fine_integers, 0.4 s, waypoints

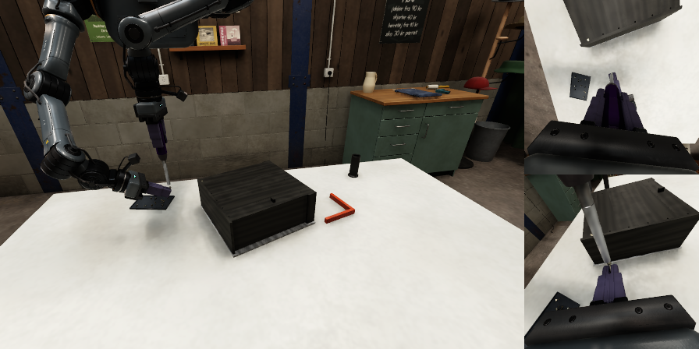R 421 -35 144, -16 83 -53, 98 19 0, 2. L 417 -21 319, 0 0 -100, 96 -27 0, 27. Base. Camera 1208 74 581, -85 24 -46, 28 96 -2
42100,-3499,14406,-14258,-17301,-7889,186,41723,-2112,31867,-25000,-18980,-41,2733,0,0,0

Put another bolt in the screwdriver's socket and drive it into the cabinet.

42101,-3498,14506,-14257,-17302,-7889,0,41877,-1900,31232,-25242,-18660,-43,0,-1,0,0
